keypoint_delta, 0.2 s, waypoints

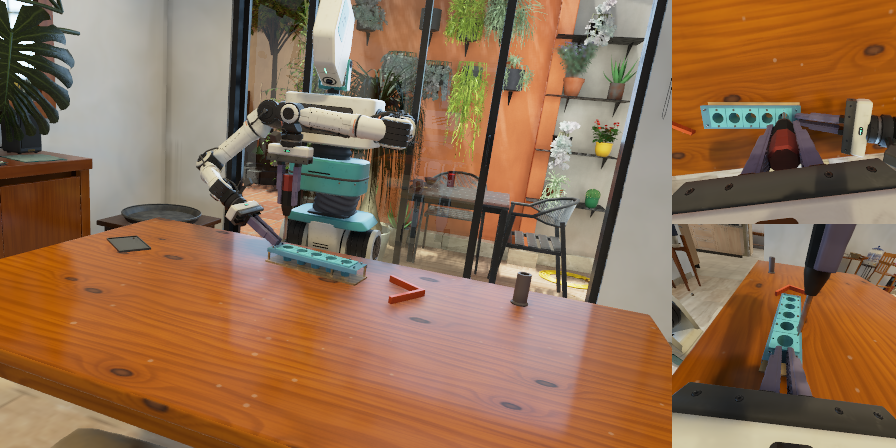R -150 439 1520, 78 49 -38, -43 0 -90, 9. L -119 298 1478, 1 100 1, -95 0 33, 34. Base. Camera 500, 2 23 97, 100 -10 0

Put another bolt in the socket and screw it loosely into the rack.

R499505499497498493505498510 L500499500533500489468500511 B500500500
